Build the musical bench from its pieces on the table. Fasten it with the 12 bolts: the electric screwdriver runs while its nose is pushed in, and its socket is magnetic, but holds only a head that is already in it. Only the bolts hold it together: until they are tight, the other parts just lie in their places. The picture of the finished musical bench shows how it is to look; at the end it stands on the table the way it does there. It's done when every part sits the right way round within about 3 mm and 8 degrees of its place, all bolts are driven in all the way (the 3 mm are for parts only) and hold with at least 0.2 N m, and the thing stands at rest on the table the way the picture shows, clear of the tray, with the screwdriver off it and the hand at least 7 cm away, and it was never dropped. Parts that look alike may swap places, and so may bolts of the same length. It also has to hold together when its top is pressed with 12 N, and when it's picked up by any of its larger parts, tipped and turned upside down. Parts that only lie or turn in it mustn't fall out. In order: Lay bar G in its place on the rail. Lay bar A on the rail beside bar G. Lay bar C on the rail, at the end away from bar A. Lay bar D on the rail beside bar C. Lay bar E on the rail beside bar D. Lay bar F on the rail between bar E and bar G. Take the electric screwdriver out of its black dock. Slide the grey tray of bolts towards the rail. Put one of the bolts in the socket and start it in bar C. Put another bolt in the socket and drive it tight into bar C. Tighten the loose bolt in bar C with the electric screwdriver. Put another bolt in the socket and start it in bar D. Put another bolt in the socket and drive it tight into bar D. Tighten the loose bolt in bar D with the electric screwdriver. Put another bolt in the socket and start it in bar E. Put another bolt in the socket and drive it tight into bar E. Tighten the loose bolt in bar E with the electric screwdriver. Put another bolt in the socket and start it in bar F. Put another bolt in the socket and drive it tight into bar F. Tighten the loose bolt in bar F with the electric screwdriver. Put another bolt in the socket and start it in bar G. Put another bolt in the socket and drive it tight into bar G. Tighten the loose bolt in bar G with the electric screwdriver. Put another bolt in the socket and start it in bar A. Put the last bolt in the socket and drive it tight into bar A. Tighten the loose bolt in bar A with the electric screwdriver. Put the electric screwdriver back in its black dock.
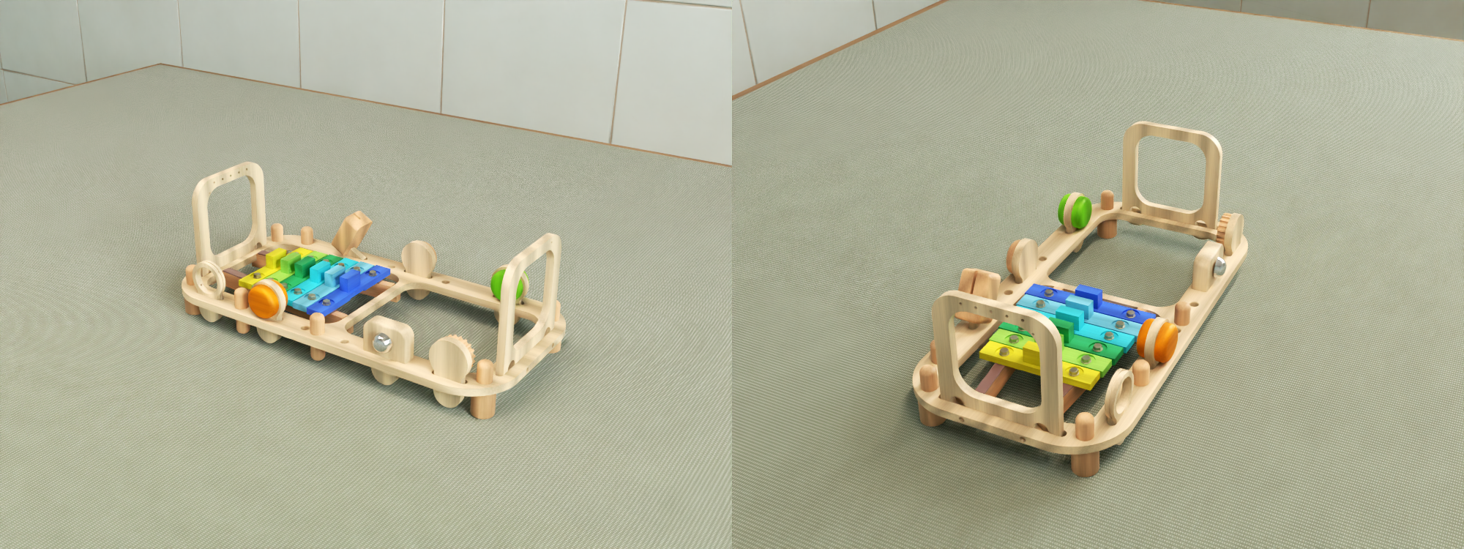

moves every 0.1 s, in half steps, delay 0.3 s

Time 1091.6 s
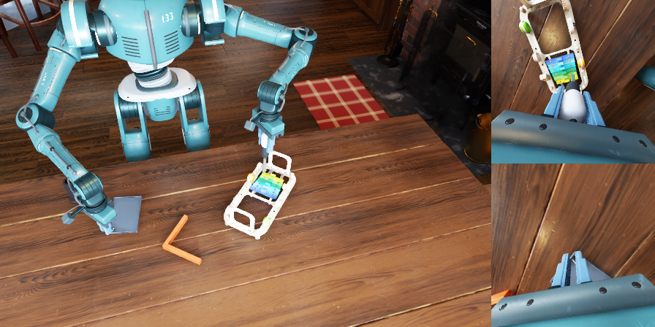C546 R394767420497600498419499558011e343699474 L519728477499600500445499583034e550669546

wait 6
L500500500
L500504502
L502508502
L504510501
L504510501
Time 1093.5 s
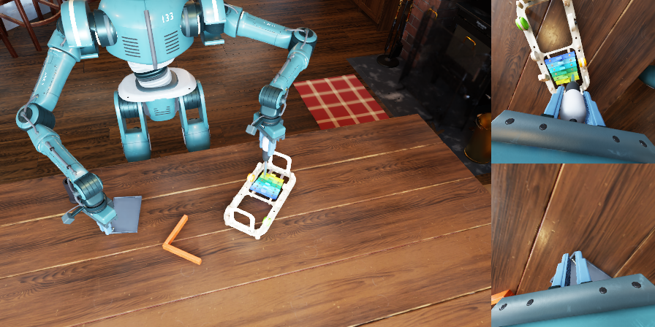C546 R394767420497600498419499558011e343699474 L520732478499600500445499583034e550670547

L500498500
hold
hold
hold
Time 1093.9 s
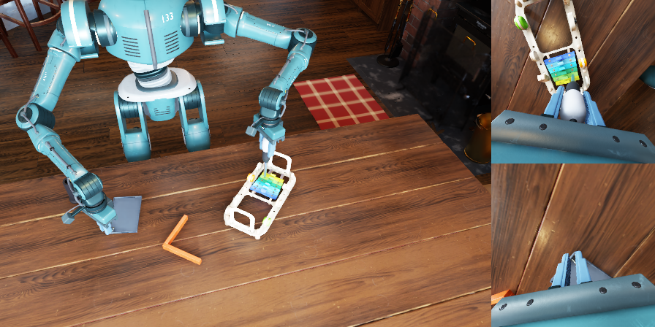C546 R394767420497600498419499558011e343699474 L520734478499600500445500583034e550671547

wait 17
L498500500
hold
hold
L500500502
hold
L498500502
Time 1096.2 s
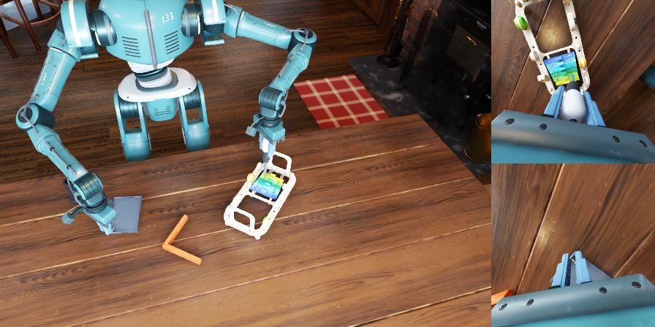C546 R394767420497600498419499558011e343699474 L520734478499600500445500583034e550671547

hold
hold
L500498498
hold
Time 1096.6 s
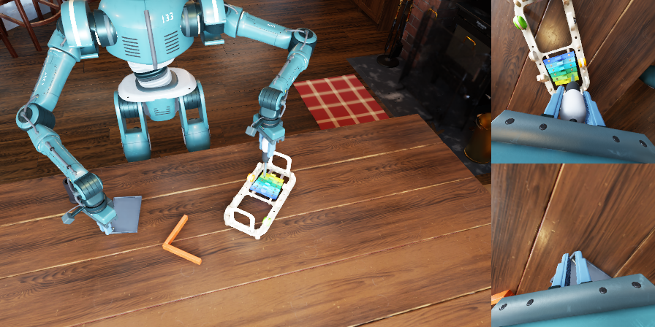C546 R394767420497600498419499558011e343699474 L520734478499600500445500583034e550671547

L502498498
L504498499
L502498502
L501498504
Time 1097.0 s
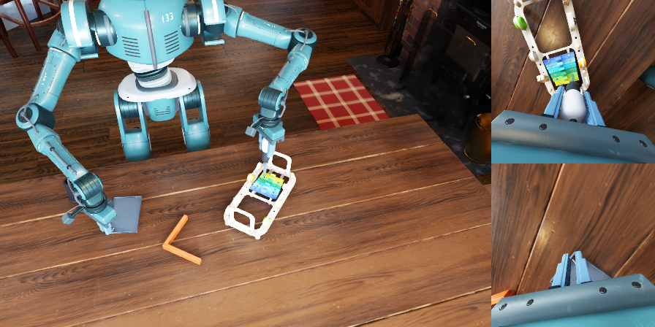C546 R394767420497600498419499558011e343699474 L520734478499600500445499583034e550671547

L499498504
L496498501
hold
L497500496
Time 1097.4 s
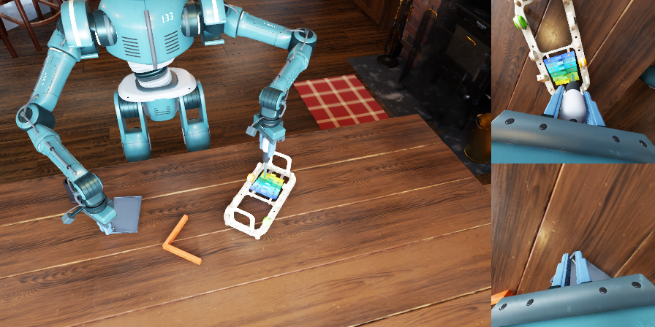C546 R394767420497600498419499558011e343699474 L520734478499600500445499583034e550671548

L500500498
hold
hold
hold
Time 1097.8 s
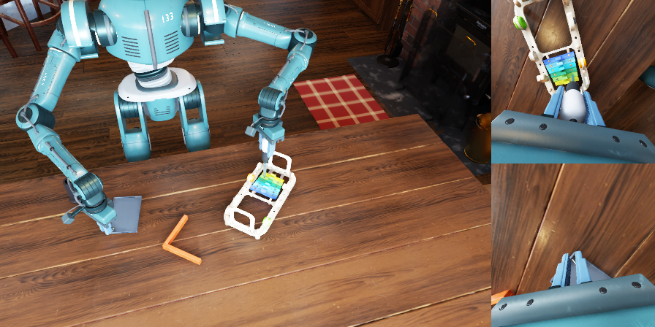C546 R394767420497600498419499558011e343699474 L520734478499600500445499583034e550671547

hold
hold
hold
hold
L502498500
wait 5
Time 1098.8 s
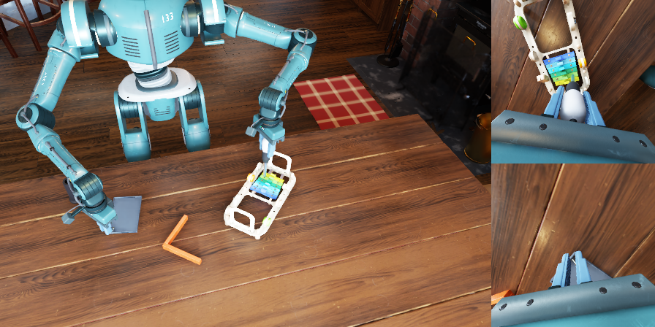C546 R394767420497600498419499558011e343699474 L520734478499600500445499583034e550671547

hold
hold
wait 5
L500500498
L500504498
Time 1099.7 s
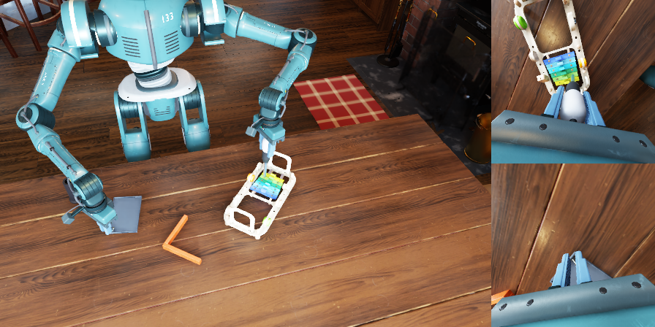C546 R394767420497600498419499558011e343699474 L520734478499600500445499583034e550671547

L500504500
L500504500
L500504500
L500504500
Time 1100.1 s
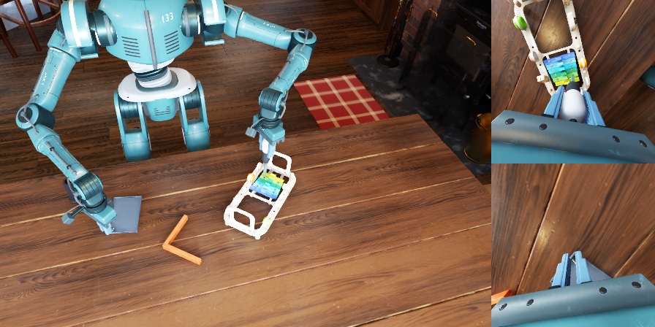C546 R394767420497600498419499558011e343699474 L520735478499600500445499583034e550671547

L500504500
L500498500
hold
hold
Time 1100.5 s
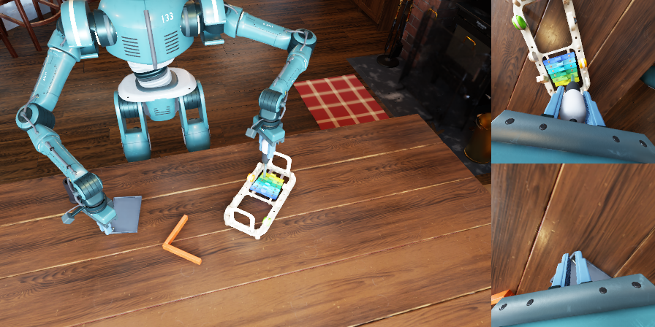C546 R394767420497600498419499558011e343699474 L520735478499600500445499583034e550671547

hold
hold
hold
hold
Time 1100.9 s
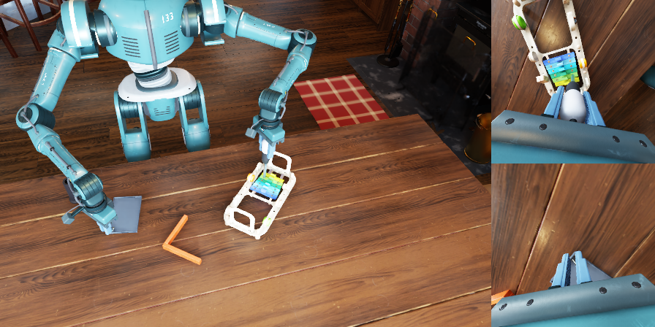C546 R394767420497600498419499558011e343699474 L520735478499600500445499583034e550671547

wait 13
L500500500
hold
hold
hold
L500500502
hold
L498500502
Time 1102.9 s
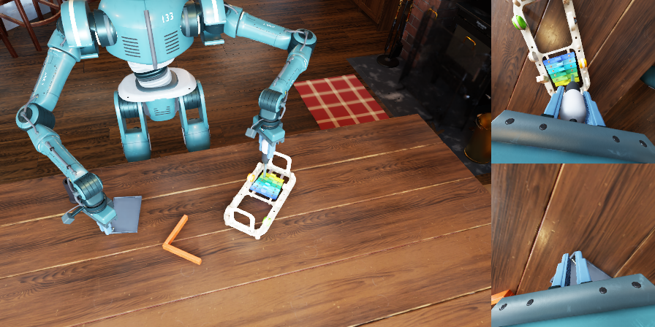C546 R394767420497600498419499558011e343699474 L520735478499600500445499583034e550671547

L498500500
L498498498
L500498498
L502498498
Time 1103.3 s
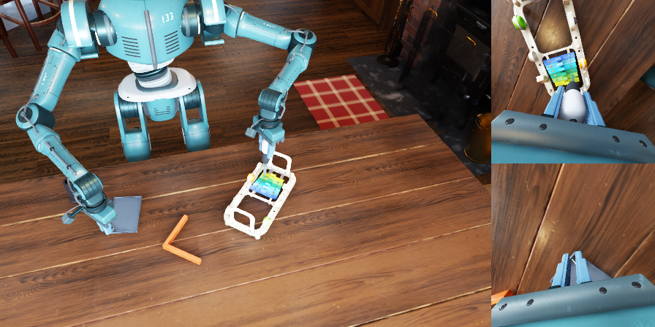C546 R394767420497600498419499558011e343699474 L520735478499600499445500583034e550671547

hold
L502498500
hold
L500500502
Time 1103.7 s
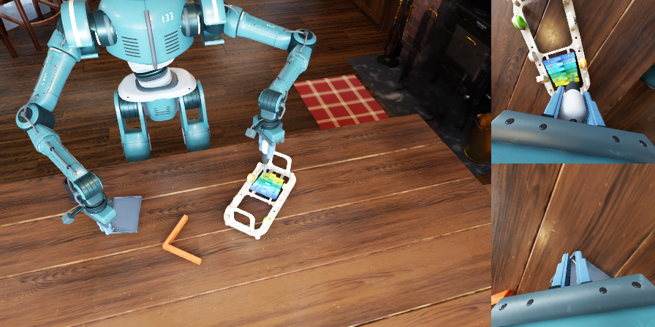C546 R394767420497600498419499558011e343699474 L520735477499600500445499583034e550671547

L498500502
L496500501
hold
L497498496
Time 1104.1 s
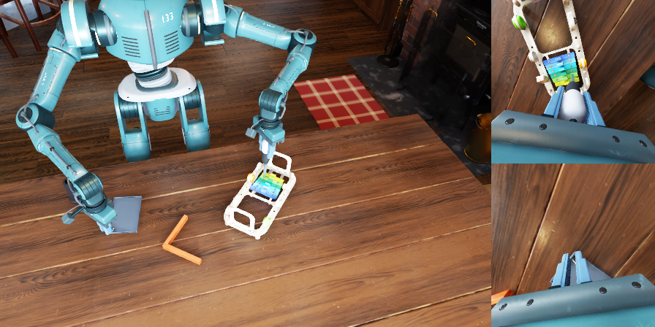C546 R394767420497600498419499558011e343699474 L520735478499600500445499583034e550671547

L499498496
L502500498
L502500502
hold
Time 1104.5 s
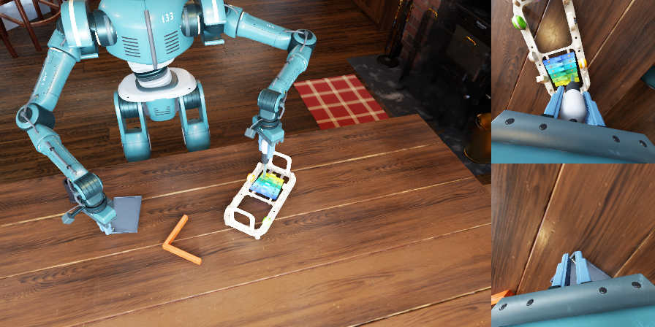C546 R394767420497600498419499558011e343699474 L520735477499600500445499583034e550671547

hold
L500500500
hold
hold
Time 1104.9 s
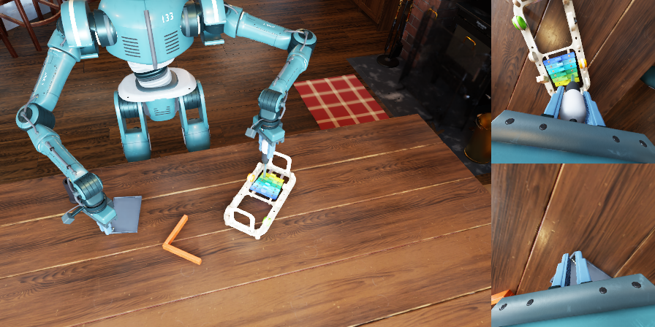C546 R394767420497600498419499558011e343699474 L520735478499600500445499583034e550671547

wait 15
L500504500
L500508500
hold
L500508500
L500510500
hold
hold
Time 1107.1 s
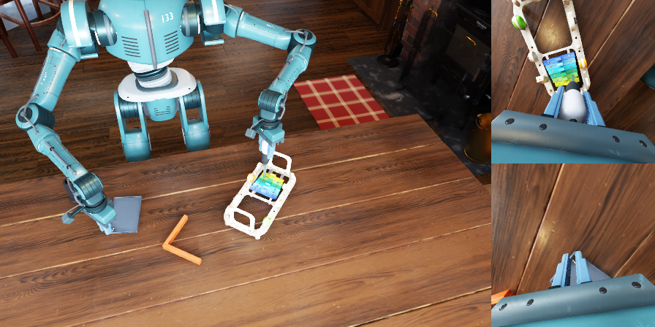C546 R394767420497600498419499558011e343699474 L520736477499600500445499583034e550672547

L500510500
hold
hold
hold
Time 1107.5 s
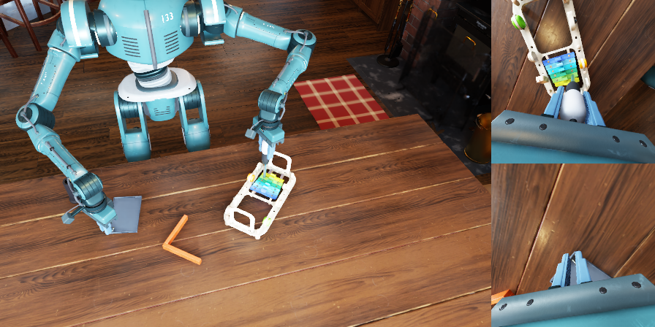C546 R394767420498600498419499558011e343699474 L520736478499600500445499583034e550672547

L500510500
hold
L500510500
L500510500
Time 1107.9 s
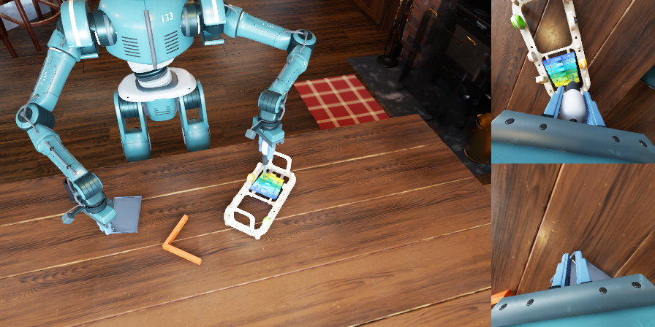C546 R394767420498600498419499558011e343699474 L520736478499600500445499583034e550672547

hold
L500510500
hold
L500510500
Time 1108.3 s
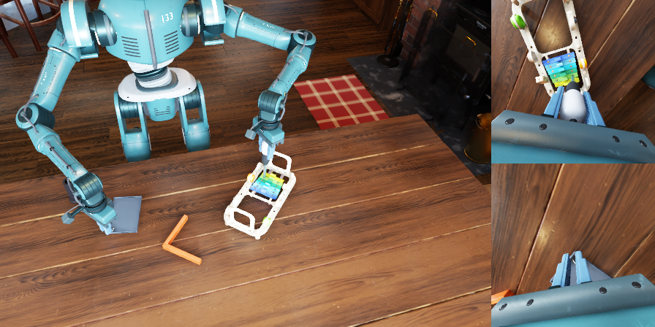C546 R394767420498600498419499558011e343699474 L520737478499600500445499583034e550672547

hold
hold
hold
hold
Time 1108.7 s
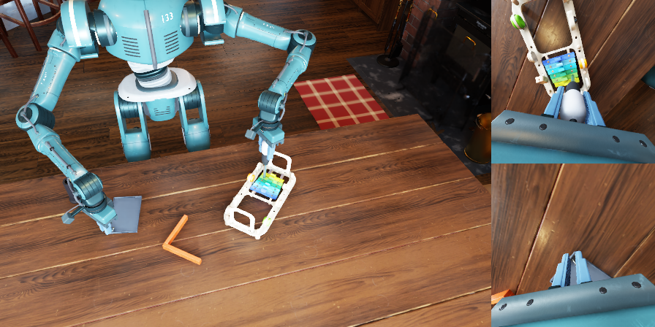C546 R394767420498600498419499558011e343699474 L520737478499600500445499583034e550672547

Le489552508
L500510500
hold
hold
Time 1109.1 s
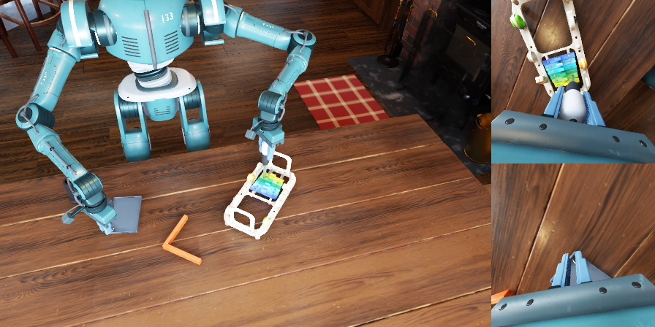C546 R394767420498600498419499558011e343699474 L520737478499600500445499583034e550672547

L500510500
hold
L500510500
L500512500
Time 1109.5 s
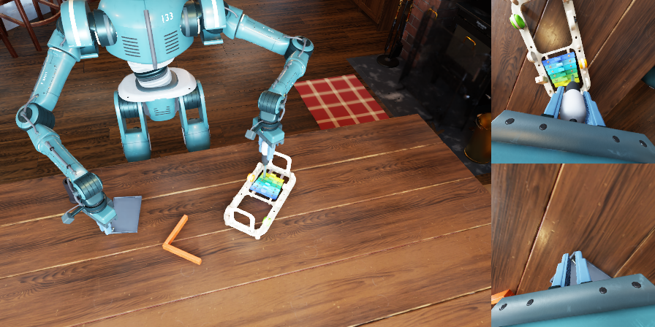C546 R394767420498600498419499558011e343699474 L520737478499600500445499583034e548678548

hold
hold
hold
hold
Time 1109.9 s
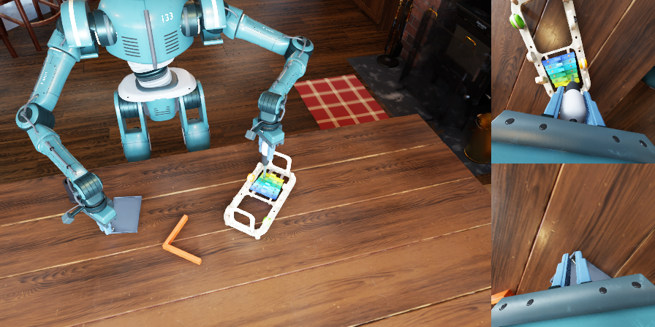C546 R394767420498600498419499558011e343699474 L520737478499600500445499583034e548678548

hold
hold
hold
hold
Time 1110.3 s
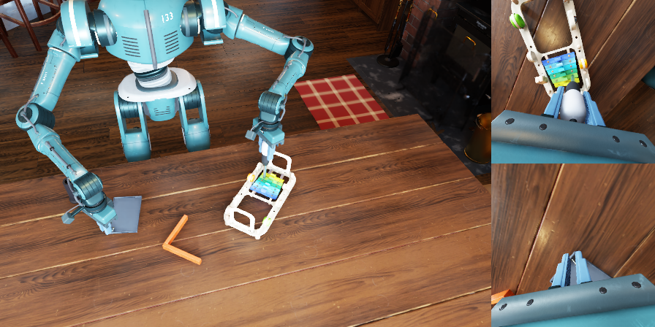C546 R394767420498600498419499558011e343699474 L520737478499600500445499583034e548678548

hold
hold
L500512500
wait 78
R502502502500502500500
R505504505500504500500
R505504507500506500500
R508504509500506500500
R508504509500506500500
R508504509500506500500
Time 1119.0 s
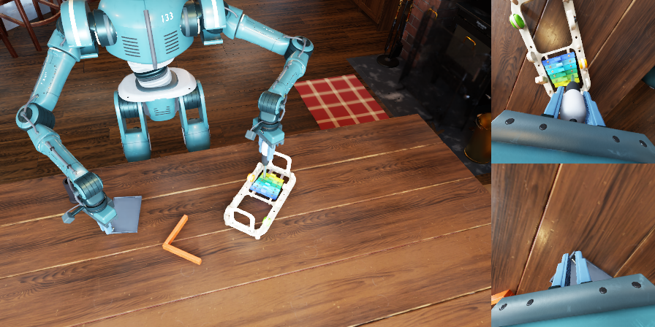C546 R395767421498600498420499559011e343699475 L520737478499600500445499583034e548678548

R507504507
R508504509
R508504509
R506504509
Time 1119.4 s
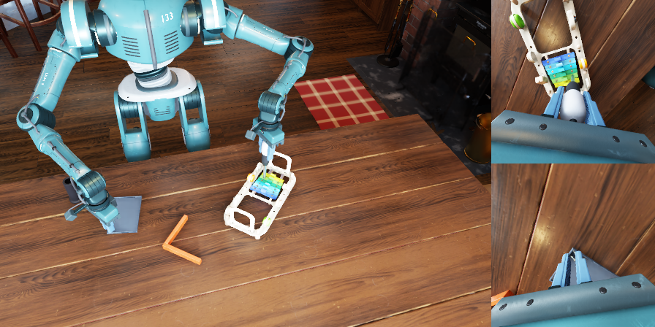C546 R396768423498600498422500563011e343700475 L520737478499600500445499583034e548678548

R506504509
R506504509
R508504509
R505506507
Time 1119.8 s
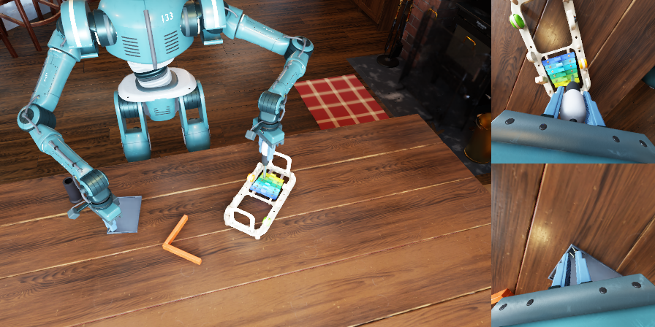C546 R397769424498600498423500563011e343701476 L520737478499600500445499583034e548678548

R505510503
R502512500
R502512498
R500510498
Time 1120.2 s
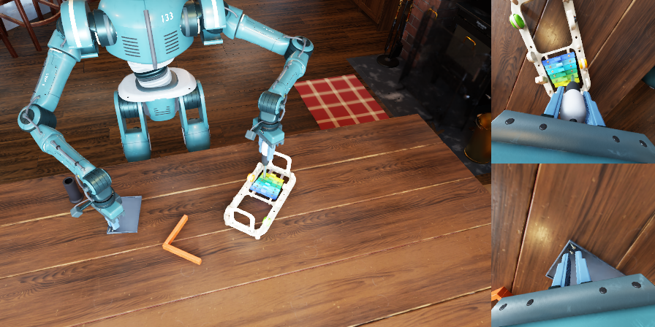C546 R398769426498600498423500563011e343701476 L520737478499600500445499583034e548678548

R502510498
hold
R500500500500500500489
hold
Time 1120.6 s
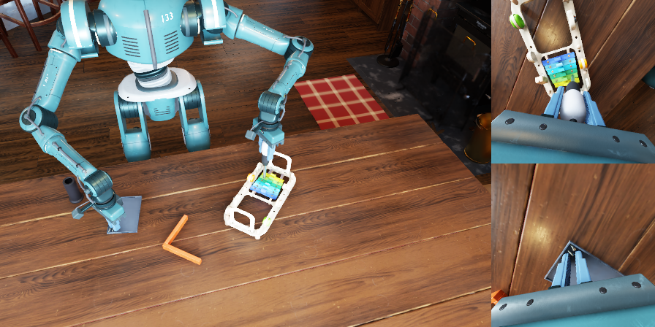C546 R398772426498600498423500563011e343702477 L520737478499600500445499583034e548678548

hold
hold
hold
hold
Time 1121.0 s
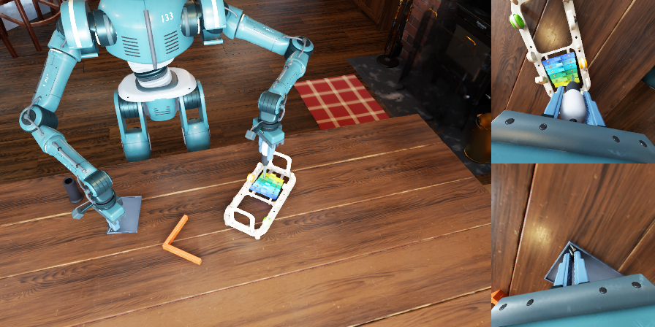C546 R398772426498600498422500563006e343702477 L520737478499600500445499583034e548678548

hold
R502498500
R502494500
R502488498
